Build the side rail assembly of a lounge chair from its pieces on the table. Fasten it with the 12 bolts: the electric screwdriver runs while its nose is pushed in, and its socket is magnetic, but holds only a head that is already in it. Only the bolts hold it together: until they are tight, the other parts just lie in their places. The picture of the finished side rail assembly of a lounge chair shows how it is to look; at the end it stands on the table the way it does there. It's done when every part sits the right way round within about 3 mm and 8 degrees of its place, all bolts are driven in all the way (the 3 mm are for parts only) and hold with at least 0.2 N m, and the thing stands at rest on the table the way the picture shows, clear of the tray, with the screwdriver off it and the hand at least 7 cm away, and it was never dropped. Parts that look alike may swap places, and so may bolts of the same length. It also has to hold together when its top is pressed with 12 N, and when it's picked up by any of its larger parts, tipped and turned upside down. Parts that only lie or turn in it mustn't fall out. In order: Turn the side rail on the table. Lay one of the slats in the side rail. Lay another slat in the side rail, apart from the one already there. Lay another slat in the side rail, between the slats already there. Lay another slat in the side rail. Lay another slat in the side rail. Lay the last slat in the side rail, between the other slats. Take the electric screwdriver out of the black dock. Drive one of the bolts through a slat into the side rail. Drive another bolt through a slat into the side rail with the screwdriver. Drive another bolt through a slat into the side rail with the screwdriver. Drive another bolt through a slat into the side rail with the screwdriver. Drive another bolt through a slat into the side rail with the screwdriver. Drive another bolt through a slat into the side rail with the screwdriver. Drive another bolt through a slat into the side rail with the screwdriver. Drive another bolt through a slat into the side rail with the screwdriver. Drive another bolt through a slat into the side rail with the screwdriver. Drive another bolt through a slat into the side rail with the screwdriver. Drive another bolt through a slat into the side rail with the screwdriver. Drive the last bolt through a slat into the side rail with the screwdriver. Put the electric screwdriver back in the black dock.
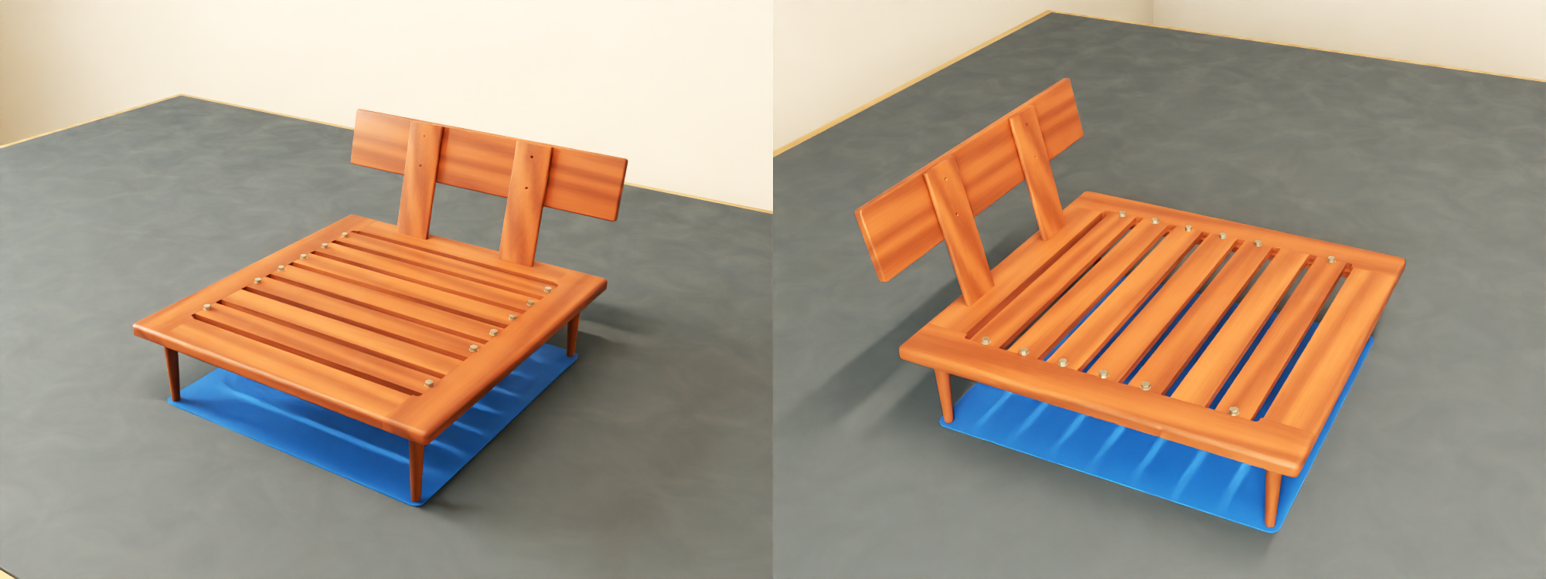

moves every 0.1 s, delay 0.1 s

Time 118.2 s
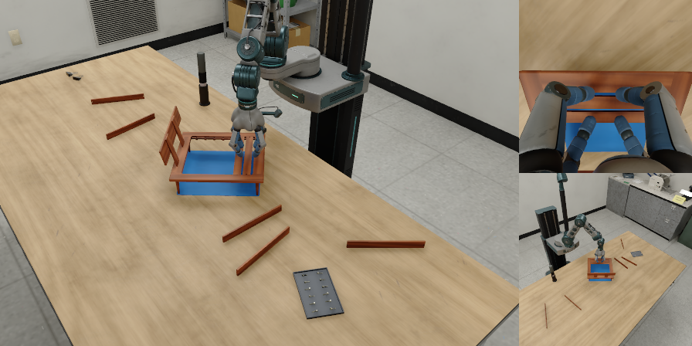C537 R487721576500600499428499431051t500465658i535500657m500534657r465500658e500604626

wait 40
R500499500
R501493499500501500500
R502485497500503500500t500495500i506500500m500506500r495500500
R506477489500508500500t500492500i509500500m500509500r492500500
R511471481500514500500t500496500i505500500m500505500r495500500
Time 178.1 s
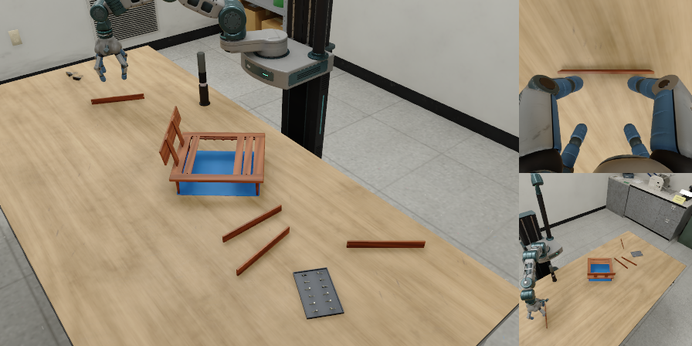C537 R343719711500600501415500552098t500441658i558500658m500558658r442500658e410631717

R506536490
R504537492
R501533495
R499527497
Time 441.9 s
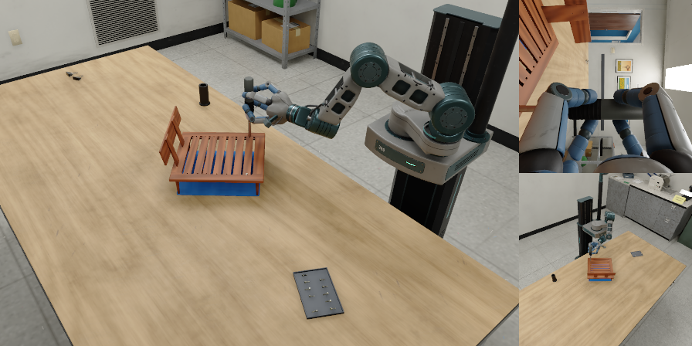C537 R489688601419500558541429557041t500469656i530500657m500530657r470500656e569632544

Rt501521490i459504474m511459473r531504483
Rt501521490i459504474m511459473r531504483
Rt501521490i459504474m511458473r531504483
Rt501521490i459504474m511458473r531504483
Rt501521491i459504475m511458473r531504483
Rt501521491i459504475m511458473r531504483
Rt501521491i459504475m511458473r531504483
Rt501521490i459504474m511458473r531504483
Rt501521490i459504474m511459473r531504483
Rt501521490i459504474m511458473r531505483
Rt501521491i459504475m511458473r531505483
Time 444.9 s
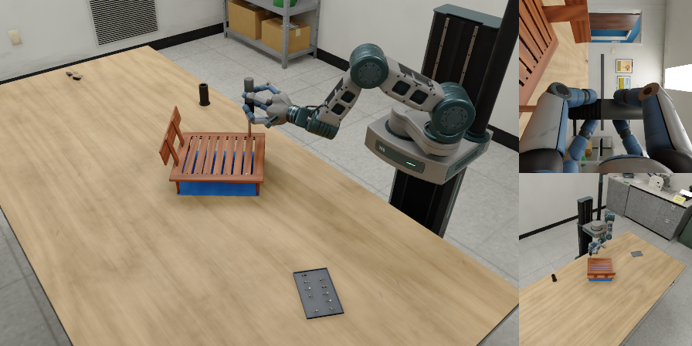C537 R489689601419500558541429557041t500469656i530500657m500530657r470500656e569633544

Rt501521491i459504475m511458473r531505483
Rt501521491i459504475m511458473r531505483
R500503500t501521491i459504475m511458473r531505483
R500504500t501521491i459504475m511458473r531505483
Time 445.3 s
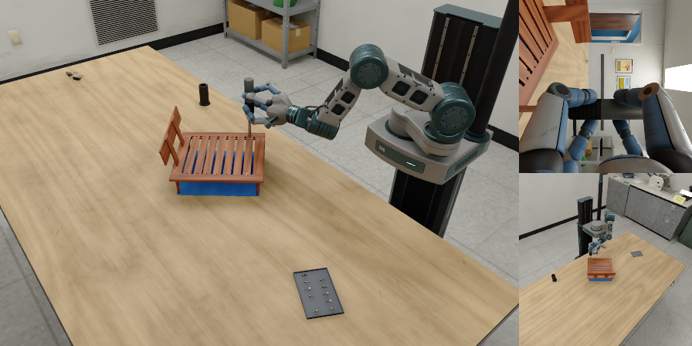C537 R489689601419500558541429557041t500469656i530500657m500530657r470500656e569633544

Rt501521491i459504475m511458473r531505483
Rt501521491i459504475m511458473r531505483
Rt501521491i459504475m511458473r531505483
Rt501521491i459504475m511458473r531505483
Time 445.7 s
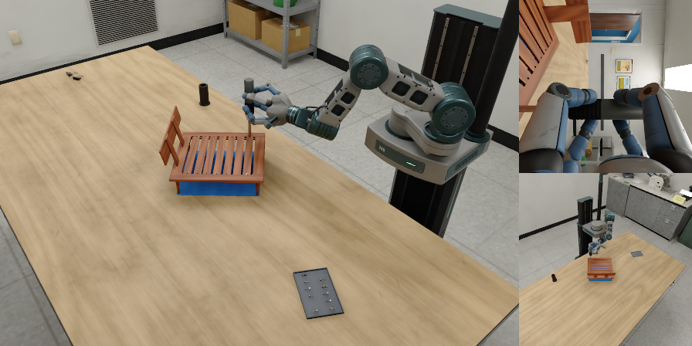C537 R489689601419500558541429557041t500469656i530500657m500530657r470500656e569634544

Rt501521491i459504475m511458473r531505483
Rt501521491i459504475m511458473r531505483
R500504500t501521491i459504475m511458473r531505483
Rt501521491i459504475m511458473r531505483
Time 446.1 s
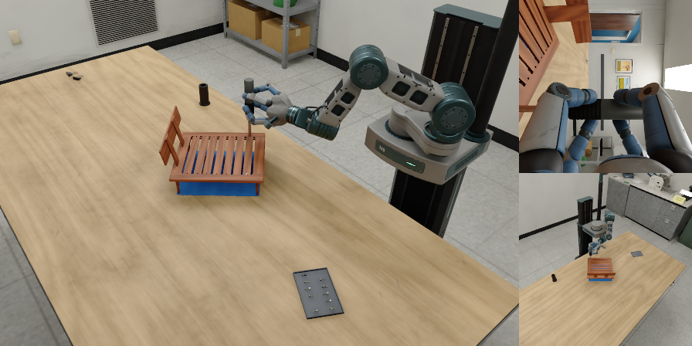C537 R489689601419500558541429557041t500470656i530500657m500530657r470500656e569634544

Rt501521491i459504475m511458473r531505483
Rt501521491i459505475m511458473r531505483
Rt501521491i459505475m511458473r531505483
Rt501521491i459505475m511458473r531505483
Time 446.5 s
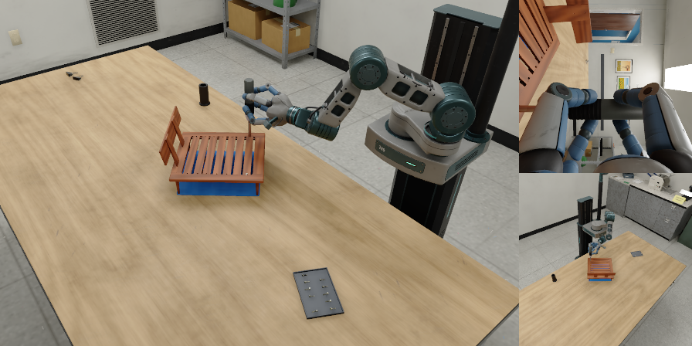C537 R489689601419500558541429557041t500470656i530500657m500530657r470500656e569634544

Rt501521491i459505475m511458473r531505483
Rt501521491i459505475m511458473r531505484
Rt501521491i459505475m511458473r531505484
R500504500t501521491i459505475m511458473r531505483
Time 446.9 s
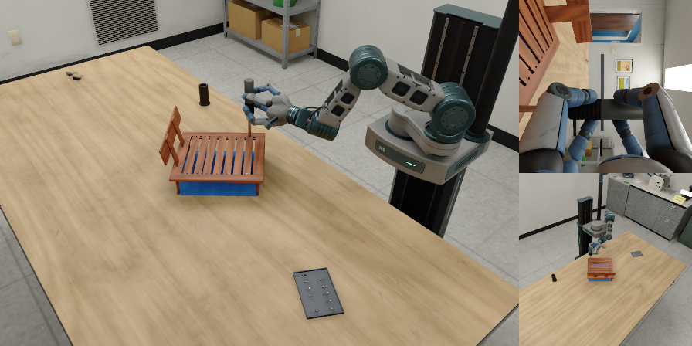C537 R489689601419500558541429557041t500469656i530500657m500530657r470500656e569634544

Rt501521491i459505475m511458473r531505483
Rt501521491i459505475m511458473r531505484
Rt501521491i459505475m511458473r531505484
Rt501521491i459505475m511458473r531505484
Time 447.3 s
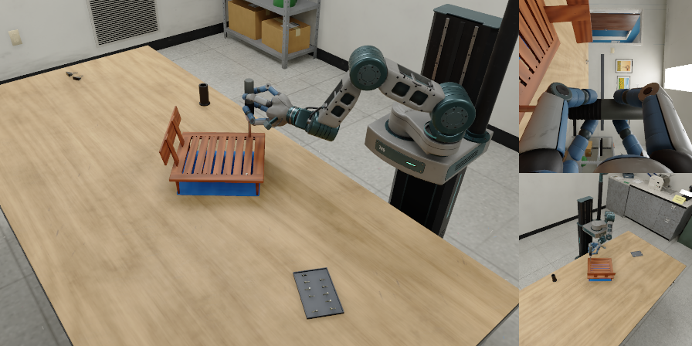C537 R489690601419500558541429557041t500470656i530500657m500530657r470500656e569634544

Rt501521491i459505475m511458473r531505483
Rt501521491i459505475m511458473r531505483
R500504500t501521491i459505475m511458473r531505484
Rt501521491i459505475m511458473r531505484
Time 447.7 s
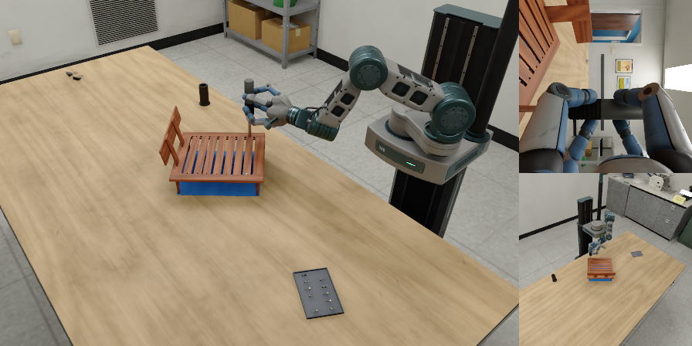C537 R489690601419500558541429557041t500469656i530500657m500530657r470500656e569634544

Rt501521491i459505475m511458473r531505484
Rt501521491i459505475m511458473r531505484
Rt501521491i459505475m511458473r531505484
R500504501t501520491i459505475m510458473r532505483
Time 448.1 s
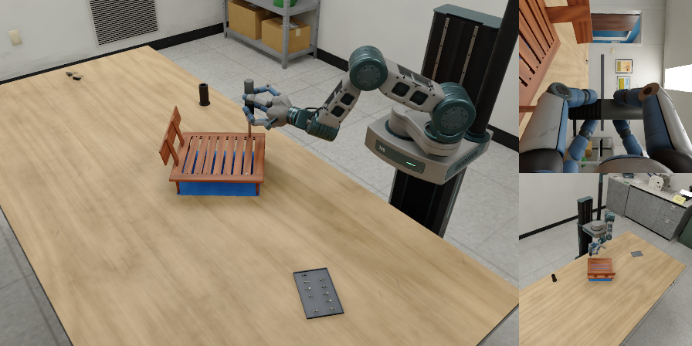C537 R490690601418500558541429557042t500470656i530500657m500530657r470500656e569634544

Rt501521491i459505475m510458473r532505483
Rt501521491i459505475m510458473r532505483
Rt501521491i459505475m510458473r532505483
Rt501521491i459505475m510458473r532505483
Rt501521491i459505475m510458473r532505483
Rt501521491i459505475m510458473r532505483
Rt501521491i459505475m510458473r532505483
Rt501521491i459505475m510458473r532505483
Rt501521491i459505475m510458472r532505483
Rt501521491i459505475m510458472r532505483
Rt501521491i459505475m510458472r532505483
Rt501521491i459505475m510458473r532505483
Rt501520491i459505475m510458473r532506483
Rt501520491i459505475m510458473r532506483
Rt501520491i459505475m510458472r532506483
R500502500t501520491i459505475m510458472r532506483
R500499500t501520491i459505474m510458472r532506482
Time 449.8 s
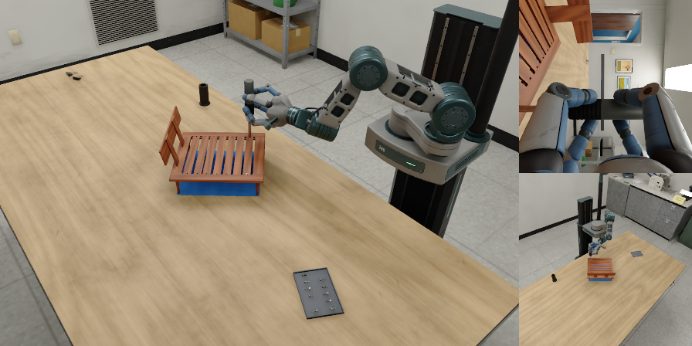C537 R489690601419500558541429557042t500470656i530500657m500530657r470500656e569635544

R500498500t501520491i459505475m510458472r532506482
R500498501t501520491i459505475m510458472r532506482
R499498501t501520491i459505475m510458473r532506483
R499496500t501521491i459505475m510458473r532506483
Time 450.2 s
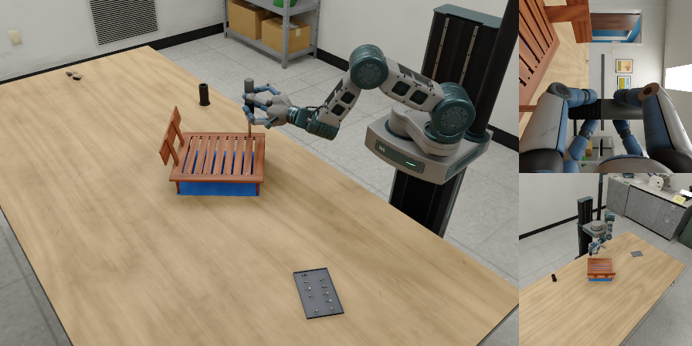C537 R489689601419500558541429557042t500469656i530500657m500530657r470500656e569633544

R500494500t501521491i459505475m510458473r532506483
R500491500t501520491i459505475m510458472r532506482
R501492500t501520491i459505475m510458472r532506482
R500491499t501520491i459505475m510458472r532506482
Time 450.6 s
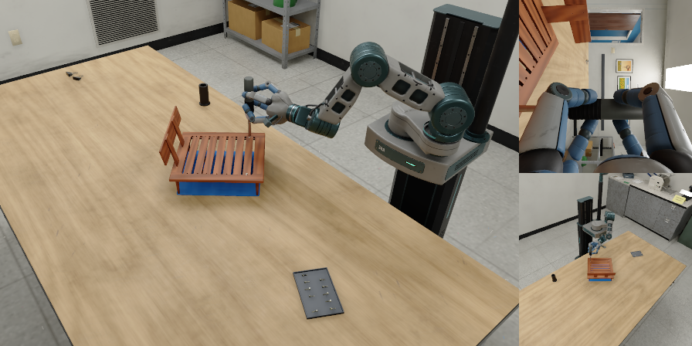C537 R489687601419500558541429557042t500469656i530500657m500530657r470500656e570631544

R500494499t501520491i459505475m510458472r532506482
Rt501520491i459505475m510458472r532506482
Rt501520491i459505475m510458472r532506482
Rt501520491i459505475m510458472r532506482
R500499500t501520491i459505475m510458472r532506482
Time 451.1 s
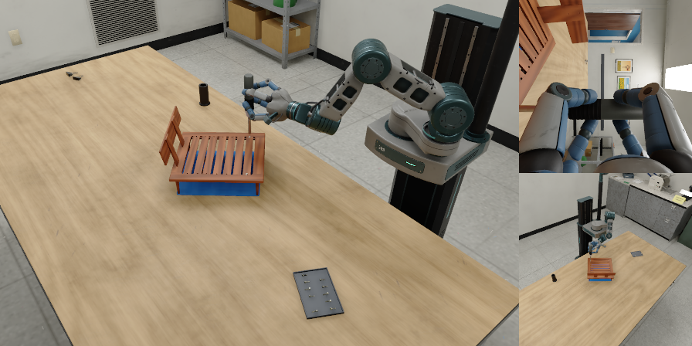C537 R489685601419500558541429557042t500469656i530500657m500530657r470500656e570629544

Rt501520491i459505475m510458472r532506482
Rt501520491i459505475m510458472r532506482
Rt501520491i459505475m510458472r532506482
Rt501520491i459505475m510458472r532506482
Rt501520491i459505475m510458472r532506482
Rt501520491i459505475m510458472r532506482
Rt501520491i459505475m510458472r532506482
Rt501520491i459505475m510458472r532506482
Rt501520491i459505475m510458472r532506482
Rt501520491i459505475m510458472r532506482
Rt501520491i459505475m510458472r532506482
Rt501520491i459505475m510458472r532506482
Rt501520491i459505475m510458472r532506482
Rt501520491i459505475m510458472r532506482
Rt501520491i459505475m510458472r532506482
Rt501520491i459505475m510458472r532506482
Rt501520491i459505475m510458472r532506482
Rt501520491i459505475m510458472r532506482
Rt501520491i459505475m510458472r532506482
Rt501520491i459506475m510458472r532506482
Rt501520491i459506475m510458472r532506482
Rt501520491i459506475m510458472r532506482
Rt501520491i459506475m510458472r532506482
Rt501520491i459506475m510458472r532506482
Rt501520491i459506475m510458472r532506482
Rt501520491i459506475m510458472r532506482
Rt501520491i459506475m510458472r532506482
Rt501520491i459506475m510458472r532506482
Rt501520491i459506475m510458472r532506482
Rt501520491i459506475m510458472r532506482
Rt501520491i459506475m510458472r532506482
Rt501520491i459506475m510458472r532506482
Rt501520491i459506475m510458472r532506482
Rt501520491i459506475m510458472r532506482
Rt501520491i459506475m510458472r532506482
Rt501520491i459506475m510458472r532506482
Rt501520491i459506475m510458472r532506482
Rt501520491i459506475m510458472r532506482
Rt501520491i459506475m510458472r532506482
Rt501520491i459506475m510458472r532506482
Rt501520491i459506475m510458472r532506482
Rt501520491i459506475m510458472r532506482
Rt501520491i459506475m510458472r532506482
Rt501520491i459506475m510458472r532506482
Rt501520491i459506475m510458472r532506482
Rt501520491i459506475m510458472r532506482
Rt501520491i459506475m510458472r532506482
Rt501520491i459506475m510458472r532506482
Rt501520491i459506475m510458472r532506482
Rt501520491i459506475m510458472r532506482
Rt501520491i459506475m510458472r532506482
Rt501520492i459506475m510458472r532506482
Rt501520492i459506475m510458472r532506482
Rt501520491i459506475m510458472r532506482
Rt501520491i459506475m510458472r532506482
Rt501520491i459506475m510458472r532506482
Rt501520491i459506475m510458472r532506482
Rt501520491i459506475m510458472r532506482
Rt501520491i459506475m510458472r532506482
Rt501520491i459506475m510458472r532506482
Rt501520491i459506475m510458472r532506482
Rt501520491i459506475m510458472r532506482
Rt501520491i459506475m510458472r532506482
Rt501520491i459506475m510458472r532506482
Rt501520491i459506475m510458472r532506482
Rt501520491i459506475m510458472r532506482
Rt501520491i459506475m510458472r532506482
Rt501520491i459506475m510458472r532506482
Rt501520491i459506475m510458472r532506482
Rt501520491i459506475m510458472r532507482
Rt501520491i459506475m510458472r532507482
Rt501520491i459506475m510458472r532507482
Rt501520491i459506475m510458472r532507482
Rt501520491i459506475m510458472r532507482
Rt501520491i459506475m510458472r532507482
Rt501520491i459506475m510458472r532507482
Rt501520491i460506475m510458472r532507482
Rt501520491i460506475m510458472r532507482
Rt501520491i460506475m510458472r532507482
Rt501520491i460506475m510458472r532507482
Rt501520491i460506475m510458472r532507482
Rt501520492i460506476m510458472r532507482
R500498500t501520492i460506476m510458472r532507482
R500493498t501520491i460506475m510458472r532507482
R501486494499499499500t501520491i460506475m510458472r532507482
R502482481498497495500t501520491i460506475m510458472r532507482
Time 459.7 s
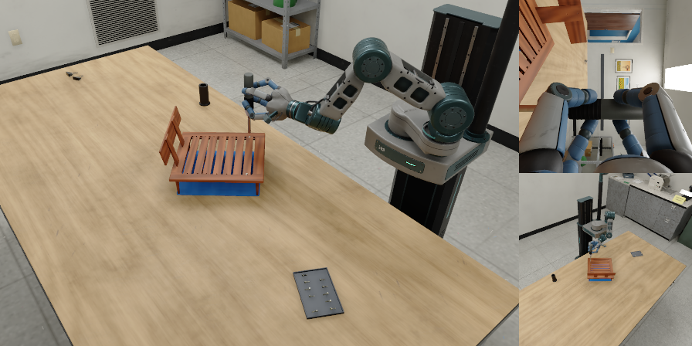C537 R489684600419500558540429557042t500469656i530500657m500530657r470500656e571629544

R503481468497495492500t501520491i460506475m510458472r532507482
R503484455497492489500t501520492i460506476m510458472r532507482
R504488449496491488500t501520492i460506476m510458472r532507482
R503496446495491487500t501520492i460506476m510458473r532507482
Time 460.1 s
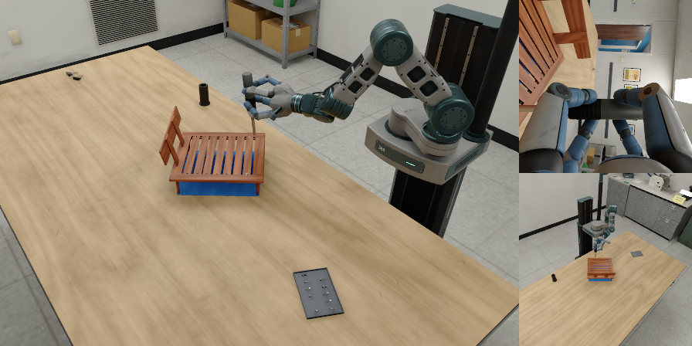C537 R491677583414515549524427564042t500469656i530500657m500530657r470500656e584611538

R503504445495490486500t501520491i460506475m510458472r532507482
R503510446495490486500t501520491i460506475m510458472r532507482
R505513449495491487500t501520491i460506475m510458472r532507482
R505516450495491487500t501520492i460506476m510458473r532507482
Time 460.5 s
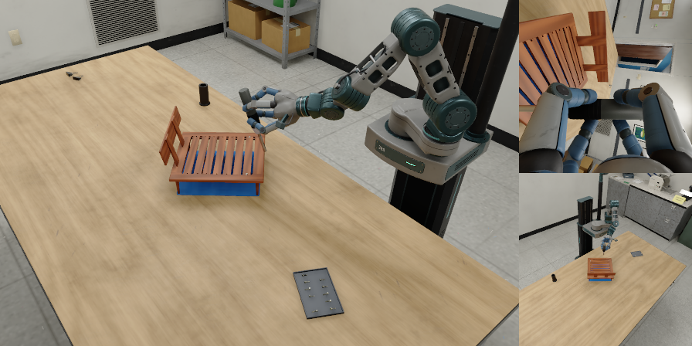C537 R492680563413533538503429570042t500469656i530500657m500530657r470500656e592606534

R504517449496491487500t501520492i460506476m510458473r532507482
R501518449496491487500t501520492i460506476m510458473r532507482
R500519448495491487500t501520491i460506476m510458472r532507482
R501518449495491488500t501520491i460506476m510458472r532507482
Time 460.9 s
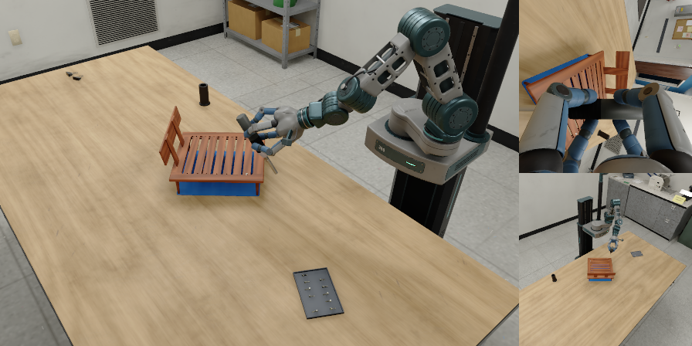C537 R493690538418553522478436574042t500469656i530500657m500530657r470500656e596604529

R504517448495491488500t501520491i460506476m510458472r532507482
R504518447495491487500t501520492i460506476m510458473r532507482
R502519447495491487500t501520492i460506476m510458473r532507482
R500519448496491487500t501520491i460506476m510458472r532507482
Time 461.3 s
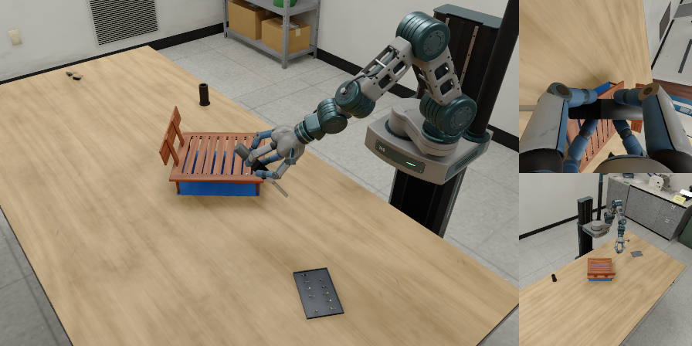C537 R494697518426567510461445574042t500469656i530500657m500530657r470500656e594605525

R500518448495491487500t501520491i460506476m510458472r532507482
R501518449495491487500t501520491i460506476m510458472r532507482
R501518450495491488500t501520491i460506476m510458472r532507482
R502517449495490488500t501520491i460506476m510458472r532507482
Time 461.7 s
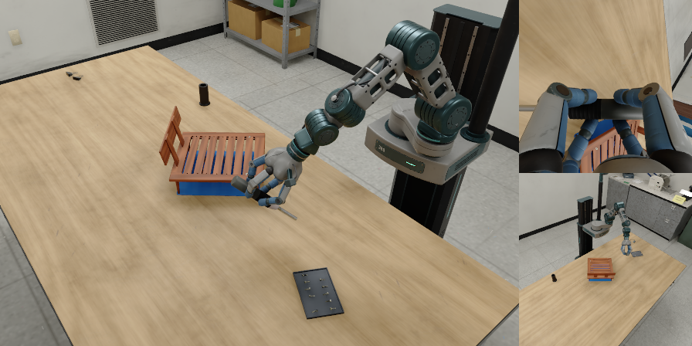C537 R495707494442581496441461570042t500469656i530500657m500530657r470500656e585610518

R503517447495490487500t501520491i460506476m510458472r532507482e481517486
R503517447495491487500t501520491i460506476m510458472r532507482
R504519447495491488500t501520491i460506476m510458472r532507482
R504519449495491488500t501520491i460506476m510458472r532507482
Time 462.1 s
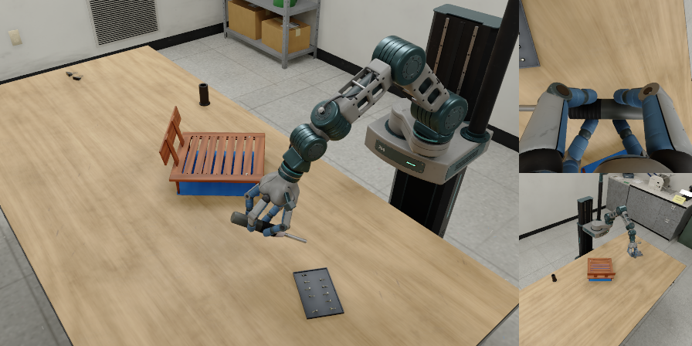C537 R496714474457589485427476564042t500469656i530500657m500530657r470500656e579615513

R504519452495492488500t501520491i460506476m510458472r532507482
R502520457496493489500t501520491i460506476m510458472r532507482
R501521463496494491500t501520491i460506476m510458472r532507482
R500522475497495494500t501520491i460506476m510458472r532507482
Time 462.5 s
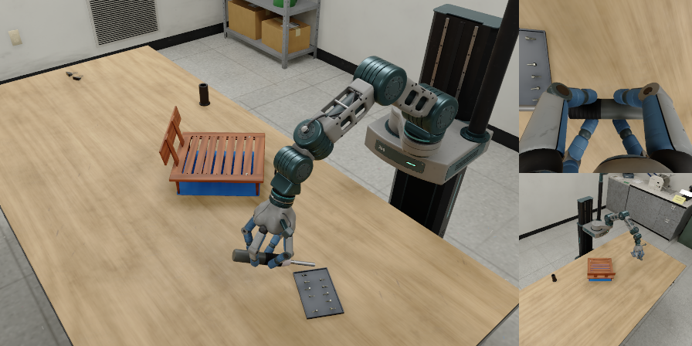C537 R498724452476594475417493556042t500469656i530500657m500530657r470500656e565628505

R501520487498497497500t501520491i460506476m510458472r532507482
R501517496t501520491i460506476m510458472r532507482
R501513501t501520491i460506476m510458472r532507482
R502509503t501520491i460506476m510458472r532507482
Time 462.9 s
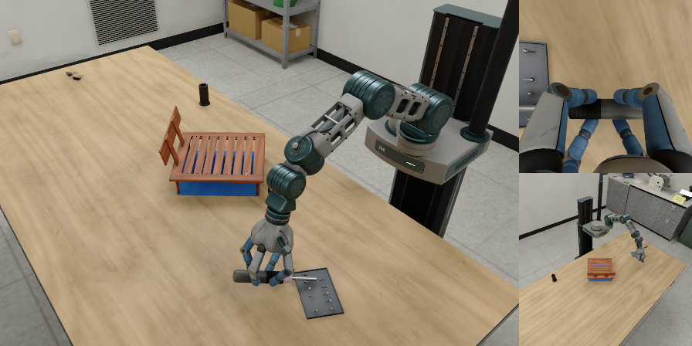C537 R499731448479594473416496554042t500469656i530500657m500530657r470500656e562633503

R502505502t501520491i460506476m510458472r532507482
R502502500t501520491i460506475m510458472r532507482
R502501500t501520491i459506475m510458472r532507482
Rt501520491i459506475m510458472r532507482
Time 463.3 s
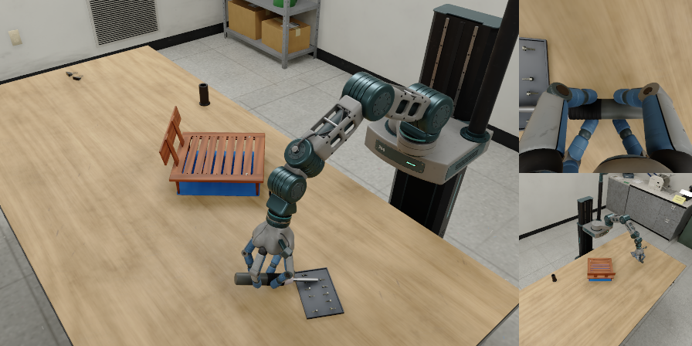C537 R500733449480594473416497554042t500469656i530500657m500530657r470500656e562634503

Rt501520491i459506475m510458472r532507482
Rt501520491i459506475m510458472r532507482
Rt501520491i459507475m510458472r532507482
Rt501520491i459507475m510458472r532507482
Rt501520491i459507475m510458472r532507482
Rt501520491i459507475m510458472r532507482
Rt501520491i459507475m510458472r532507482
Rt501520491i459507475m510458472r532507482
Rt501520491i459507475m510458472r532507482
Rt501520491i459507475m510458472r532507482
Rt501520491i459507475m510458472r532507482
Rt501520491i459507475m510458472r532507482
Rt501520491i459507475m510458472r532507482
Rt501520491i459507475m510458472r531507482
Rt501520491i459507475m510458472r531507482
Rt501520491i459507475m510458472r531507482
Rt501520492i459507475m510458472r531507483
Rt501520492i459507475m510458472r531507483
Rt501520491i459507475m510458472r531507483
Rt501520491i459507475m510458472r531507483
Rt501520491i459507475m510458472r531507483
Rt501520491i459507475m510458472r531507483
Rt501520491i459507475m510458472r531507483
Rt501520491i459507475m510458472r531507483
Rt501520492i459507475m510458472r531507483
R501499501t501520492i459507475m510458472r531507483
R502498501t501520491i459507475m510458472r531507483
R503498501t501520491i459507475m510458472r531507483
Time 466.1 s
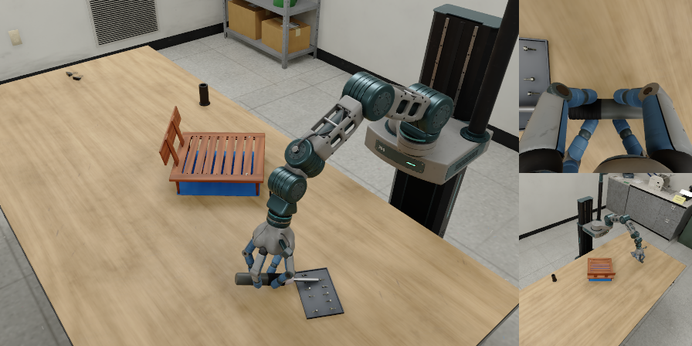C537 R500733449480594473416497554042t500469656i530500657m500530657r470500656e562633503

R503499500t501520491i459507475m510458472r531507483
R503499500t501520491i459507475m510458472r531507483
R502499500t501520491i459507475m510458472r531507483
R502499500t501520491i459507475m510458472r531507483
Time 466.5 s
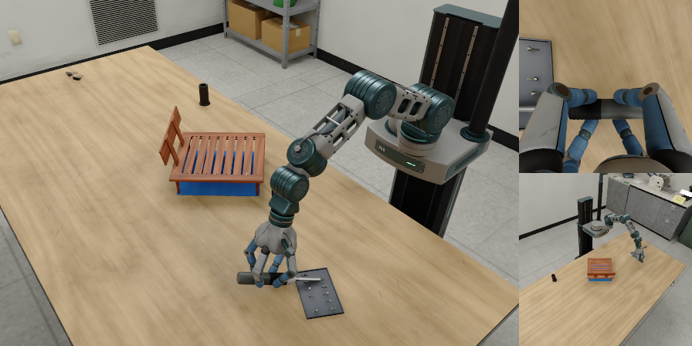C537 R501733449479594473416497554042t500469656i530500657m500530657r470500656e563632503

R503499501t501520491i459507475m510458472r531507483
R504499501t501520491i459507475m510458472r531507483
R505499501t501520491i459507475m510458472r531507483
R505499500t501520491i459507475m510458472r531507483
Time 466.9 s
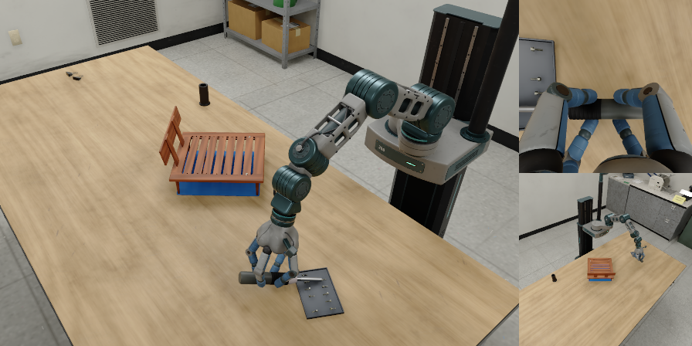C537 R502733449479594473416497554042t500469656i530500657m500530657r470500656e564632503

R505499501t501520491i459507475m510458472r531507483
R505499502t501520491i459507475m510458472r531507483
R504499502t501520492i459507475m510458472r531507484
R503499501t501520492i459507475m510458472r531507484
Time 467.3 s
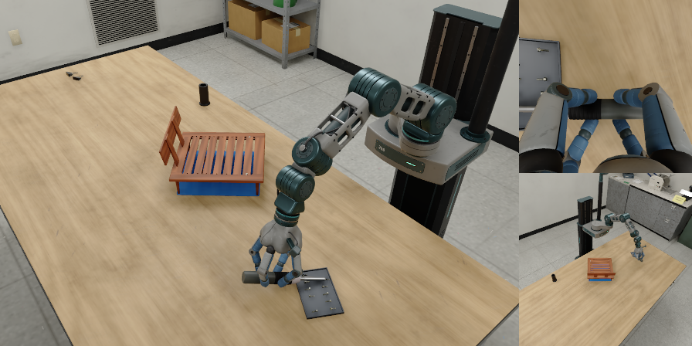C537 R504733450479594473416497554042t500469656i530500657m500530657r470500656e565630503

Rt501520491i459507475m510458472r531507483
R501500500502501501500t501520491i459507475m510458472r531507483
R501500499506502501500t501520491i459507475m510458472r531507483
R501500499501500500500t501520492i459507475m510458472r531507484
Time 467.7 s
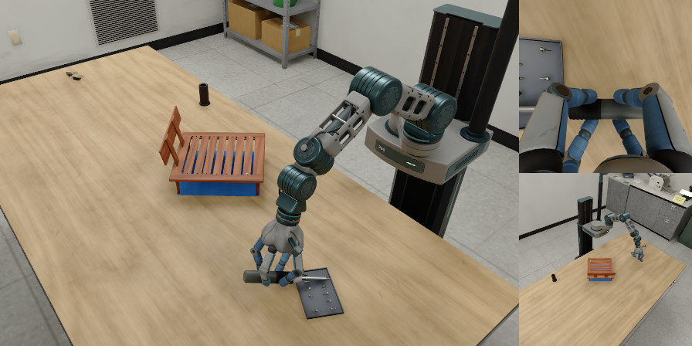C537 R505733450479595475416495555042t500469656i530500657m500530657r470500656e566631502

R500500500491497499500t501520492i459507475m510458472r531507484
R500499503490497499500t501520492i459507475m510458472r531507484
R501498501498500500500t501520492i459507475m510458472r531507484
R501498498503501501500t501520491i459507475m510458472r531507483
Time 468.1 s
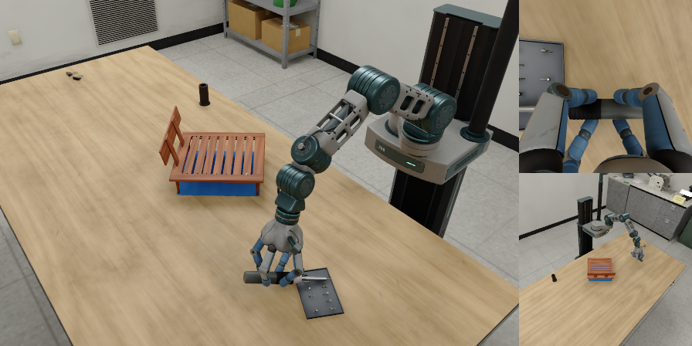C537 R505733450481593469415500553042t500469656i530500657m500530657r470500656e564630505

R500498498t501520491i459507475m510458472r531507483
R499496500t501520491i459507475m510458472r531508483
R499495500t501520492i459507475m510458472r531508484
R499494500t501520492i459507475m510458472r531508484
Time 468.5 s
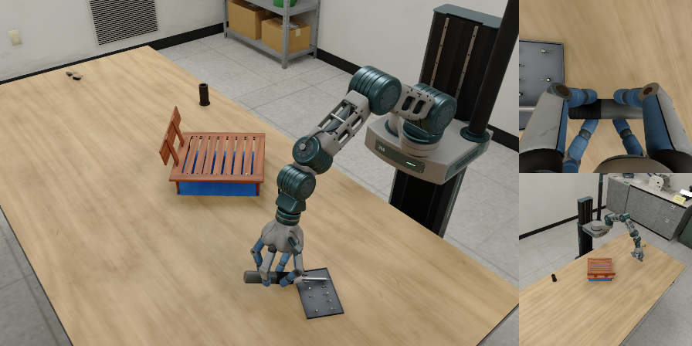C537 R505732450480594472416498554042t500469656i530500657m500530657r470500656e565630504

R500494500t501520491i459507475m510458472r531508483
R500495500t501520491i459507475m510458472r531508483
R500497500t501520491i459507475m510458472r531508484
Rt501520491i459507475m510458472r531508484
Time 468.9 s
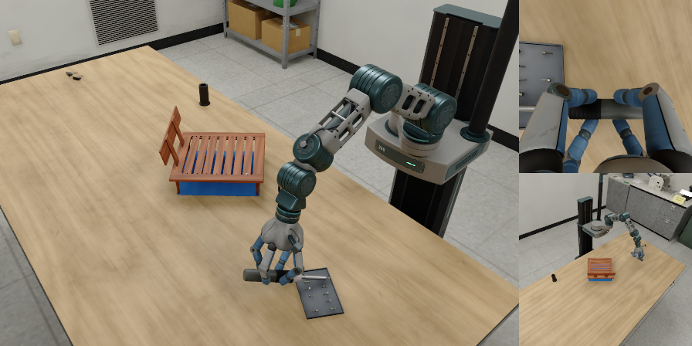C537 R505731449479594471416498554042t500469656i530500657m500530657r470500656e566629504

Rt501520491i459507475m510458472r531508484
Rt501520491i459507475m510458472r531508484
Rt501520491i459507475m510458472r531508484
Rt501520491i459507475m510458472r531508484
Rt501520491i459507475m510458472r531508484
Rt501520491i459507475m510458472r531508484
Rt501520491i459507475m510458472r531508484
Rt501520491i459507475m510458472r531508484
Rt501520491i459507475m510458472r531508484
Rt501520491i459507475m510458472r531508484
Rt501520491i459507475m510458472r531508484
Rt501520491i459507475m510458472r531508484
Rt501520491i459507475m510458472r531508484
Rt501520491i459507475m510458472r531508484
Rt501520491i459507475m510458472r531508484
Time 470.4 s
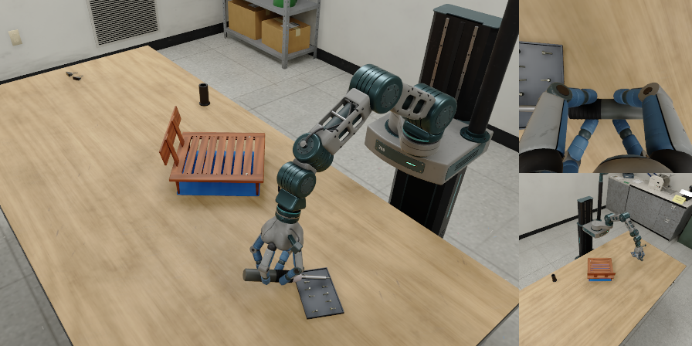C537 R505731449479594471416498554042t500469656i530500657m500530657r470500656e566629504

Rt501520491i459507475m510458472r531508484
Rt501520491i459507475m510458472r531508484
Rt501520491i459507475m510458472r531508484
Rt501520491i459507475m510458472r531508484
Rt501520491i459507475m510458472r531508484
Rt501520491i459507475m510458472r531508484
Rt501520491i459507475m510458472r530508484
Rt501520491i459507475m510458472r530508484
Rt501520491i459507475m510458472r530508484
Rt501520491i459507475m510458472r530508484
Rt501520491i459507475m510458472r530508484
Rt501520491i459507475m510458472r530508484
Rt501520491i459507475m510458472r530508484
Rt501520491i459507475m510458472r530508484
Rt501520491i459507475m510458472r530508484
Rt501520491i459507475m510458472r530508484
Rt501520491i459507475m510458472r530508484
Rt501520491i459507475m510458472r530508484
R500493501t501520491i459507475m510458472r530508484
R499485502t501520491i459507475m510458472r530508484
R497477510500501503500t501520491i459507475m510458472r530508484
R495473521501503508500t501520491i459507475m510458472r530508484
